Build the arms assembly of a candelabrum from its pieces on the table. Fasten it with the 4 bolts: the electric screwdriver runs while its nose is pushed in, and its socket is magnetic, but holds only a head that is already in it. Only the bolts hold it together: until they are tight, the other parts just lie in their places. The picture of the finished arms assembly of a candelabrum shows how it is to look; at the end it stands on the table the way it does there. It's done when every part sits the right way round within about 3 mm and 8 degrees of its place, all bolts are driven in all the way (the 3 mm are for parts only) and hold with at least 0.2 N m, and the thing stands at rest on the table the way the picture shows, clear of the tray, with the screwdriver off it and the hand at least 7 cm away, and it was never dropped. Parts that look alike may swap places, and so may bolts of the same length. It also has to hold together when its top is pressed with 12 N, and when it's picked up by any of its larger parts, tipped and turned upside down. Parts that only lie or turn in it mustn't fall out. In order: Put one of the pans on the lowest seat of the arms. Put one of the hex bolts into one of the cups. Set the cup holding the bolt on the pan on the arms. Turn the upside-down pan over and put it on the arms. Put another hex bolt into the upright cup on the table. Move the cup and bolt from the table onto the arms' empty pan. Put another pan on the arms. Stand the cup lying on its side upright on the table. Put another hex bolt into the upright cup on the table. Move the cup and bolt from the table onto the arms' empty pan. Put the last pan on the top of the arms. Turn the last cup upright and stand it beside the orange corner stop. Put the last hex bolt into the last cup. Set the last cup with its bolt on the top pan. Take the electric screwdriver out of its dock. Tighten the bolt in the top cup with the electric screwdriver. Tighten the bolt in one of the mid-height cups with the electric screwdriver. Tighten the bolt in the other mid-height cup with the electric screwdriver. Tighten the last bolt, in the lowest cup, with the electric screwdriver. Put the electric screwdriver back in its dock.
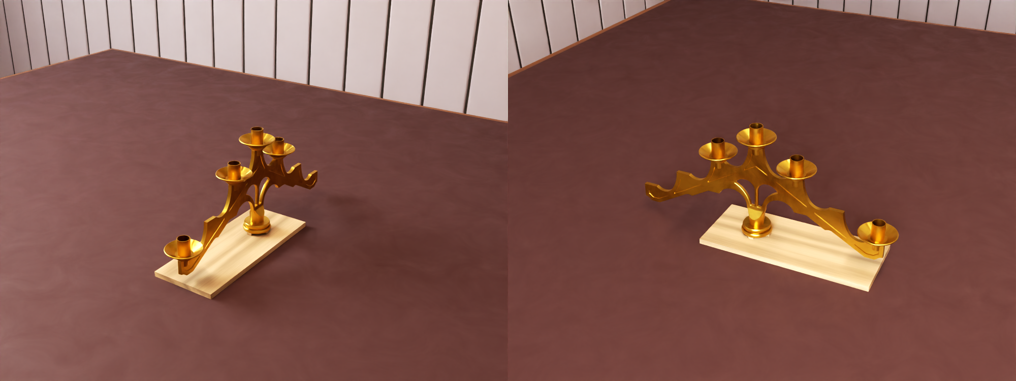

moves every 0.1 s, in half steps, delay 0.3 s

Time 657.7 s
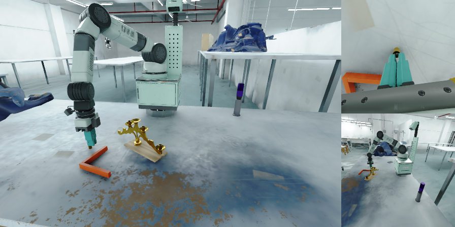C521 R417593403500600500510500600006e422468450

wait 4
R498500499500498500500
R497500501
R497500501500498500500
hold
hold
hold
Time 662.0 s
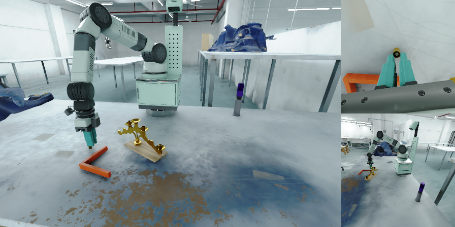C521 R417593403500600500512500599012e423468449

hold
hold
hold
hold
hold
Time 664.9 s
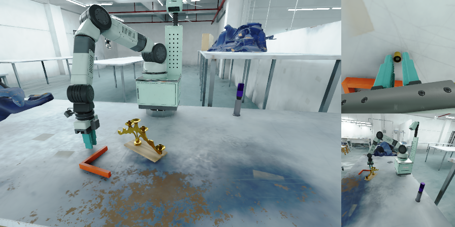C521 R416596403500600500511500599020e422470449

hold
R500500500500500500497
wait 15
R500496500
R499488502
R499482502
R500478500
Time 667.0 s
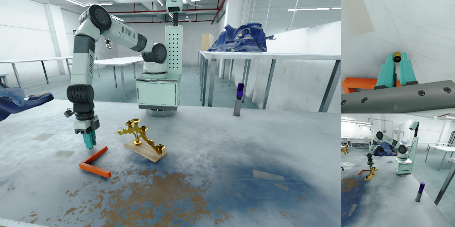C521 R416596403500600500511500599014e422469449

R500480500
R500486500
R500490500
R500488500
R500490500
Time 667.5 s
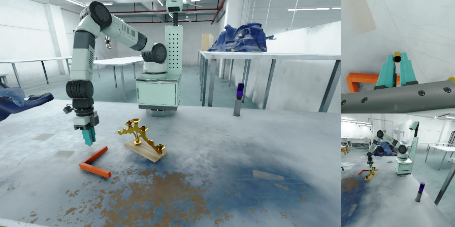C521 R416591403499600500512500599014e423466451

hold
hold
hold
hold
hold
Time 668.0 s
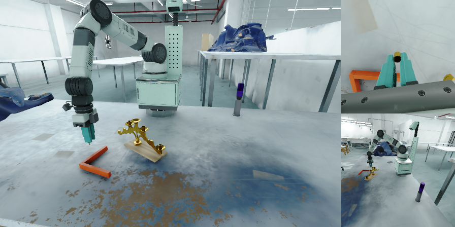C521 R416589403500600500511500599014e423464451

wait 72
R506496505
R514488512500502500500
R520478519500506500500
R527472527501508498500
R535466533500510500500
R541460539500514500500
R551452541500520500500
R561448539501524498500
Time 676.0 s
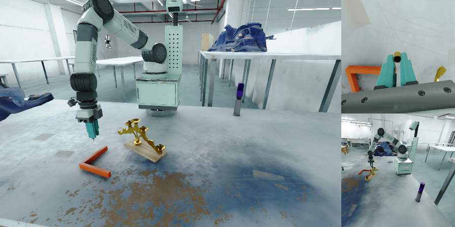C521 R421584408500600500516500599014e427456454

R573444532501526498500
R579446522501528498500
R580448505502528501500
R582450488502526501500
R582456474501524498500
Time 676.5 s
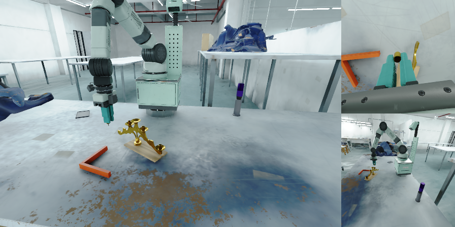C521 R438570417500600499536501593014e442439459

R575466466501522498500
R564474461501518498500
R553480462500514500500
R540490469500510500500
R531500478500506500500
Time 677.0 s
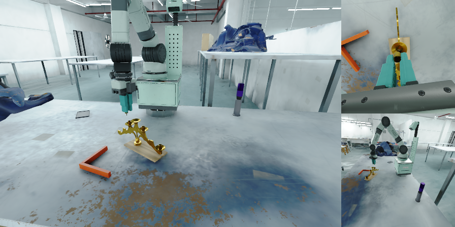C521 R459558412500600500557500582014e457432459

R518508487
R506512496
R501512498
R500510500498500499500
R500506500
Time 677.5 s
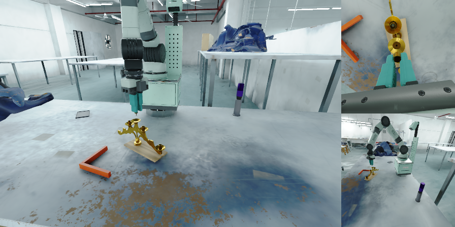C521 R468557406499600500563500578014e461434455

hold
hold
R500500500
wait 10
R498502499
R495508502
R491514504
R494516504
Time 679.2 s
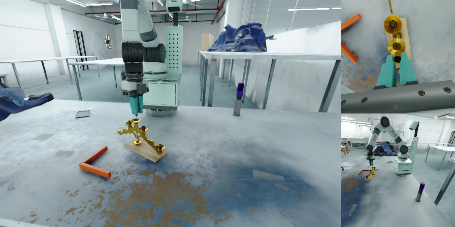C521 R468559406500600499563501578014e461435455

R497514501
R500510500
R500506500
hold
hold
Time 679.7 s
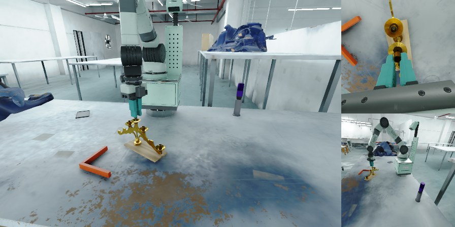C521 R466562406500600499563500578014e460437453

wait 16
R499500502500496500500
hold
R500504500500498500500
R500510500
R500512500
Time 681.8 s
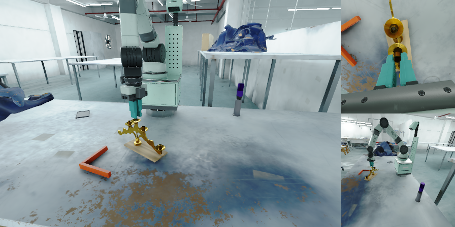C521 R466563406500600499561500579014e460437453

R500510500
R500506500
R500504500
R500504500
hold
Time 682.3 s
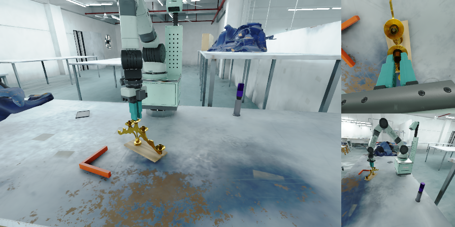C521 R466565406500600500561500579014e460438451

R500502500
hold
R500502500
R500502500
R500502500
R500502500
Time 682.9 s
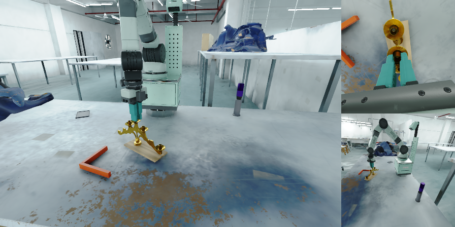C521 R466566406500600499561500579014e460439451

R500502500
R500502500
R500500500
hold
hold
hold
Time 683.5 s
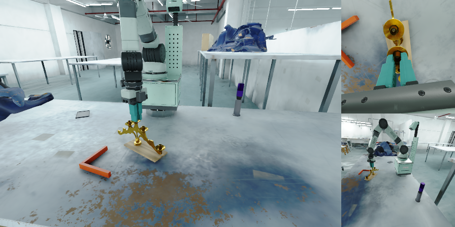C521 R466567406500600499561500579014e460439450

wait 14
R500500500500500500510
hold
hold
hold
hold
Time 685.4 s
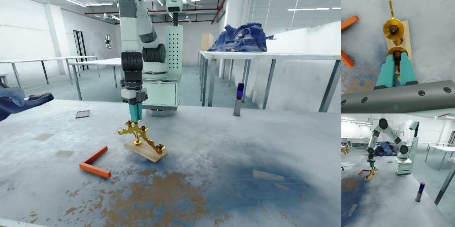C521 R466567406500600499561500579015e460439450

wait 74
R500492500
R500480500500500500538
R504468504
R510458507
R523456516
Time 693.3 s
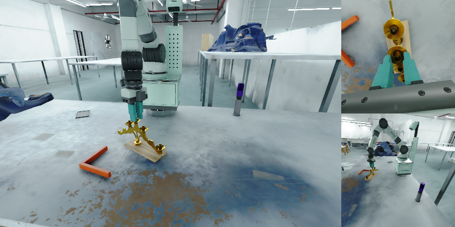C521 R466565406500600499561501579024e460438452

R540460527
R557460538
R568458543
R575458547
R578460550
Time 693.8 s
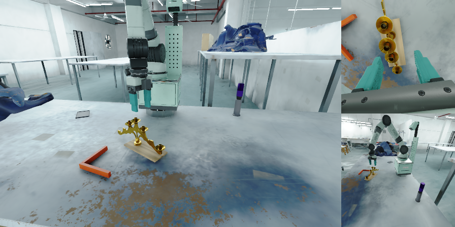C521 R475553412500600499561501579062e465429461

R580462549
R581464548
R580468549
R580470551
R578474550
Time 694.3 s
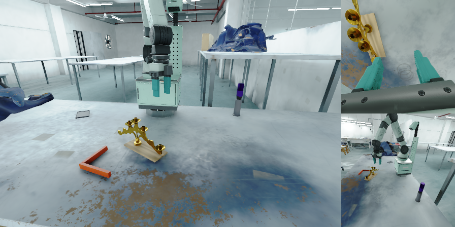C521 R497542426500600499561501579062e477420474

R580478551
R586478556
R581480556
R584480560
R585484563
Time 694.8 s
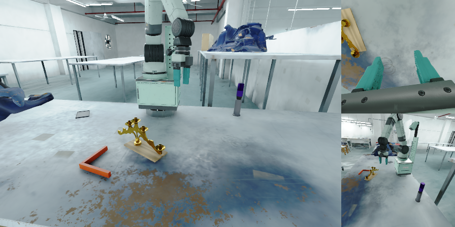C521 R519535440499600499561501579062e485416484

R581486565
R579486566
R578490564
R580494565
R581498561
